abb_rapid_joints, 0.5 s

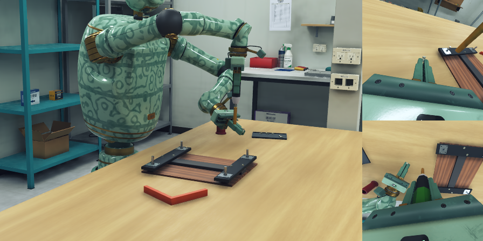R joints 119 12 -105 80 141 -100 75, 530 -36 248, -1 0 -100, 34 -94 0, 30. L joints 73 34 -106 115 4 -71 -59, 526 40 77, 82 -39 -41, -39 -92 10, 3. Torso joints 273. Base. Camera 1164 -1779 502, -43 88 -20, 90 44 2
T_ROB_R: MoveAbsJ [118.9,12.4,-105.0,80.1,141.2,-100.2,75.1], vmax, fine, tool0;
T_ROB_R: g_MoveTo 29.6;
T_ROB_L: MoveAbsJ [73.4,33.9,-105.5,114.9,4.1,-70.7,-59.1], vmax, fine, tool0;
T_ROB_L: g_MoveTo 2.8;
Set_torso [272.5];
Set_base [0.0,0.0,0.0];

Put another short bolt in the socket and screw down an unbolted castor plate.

T_ROB_R: MoveAbsJ [118.7,12.5,-105.1,80.5,140.7,-99.9,75.2], vmax, fine, tool0;
T_ROB_R: g_MoveTo 0.5;
T_ROB_L: MoveAbsJ [64.0,21.0,-104.6,105.6,-15.4,-81.0,-54.3], vmax, fine, tool0;
T_ROB_L: g_MoveTo 2.2;
